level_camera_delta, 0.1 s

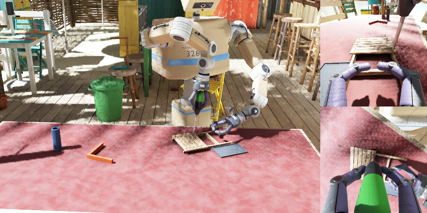R 197 659 1631, -14 99 -6, 88 15 45, 28, tips 0 -24 145, 0 21 146. L 279 775 1587, -88 34 -33, -36 0 93, 12, tips 0 15 130, 0 -14 130. Base. Camera 828, 0 37 93, 100 0 0

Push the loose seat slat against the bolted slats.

R500501499500500500485t500526489i500463482 L500500500i500500501
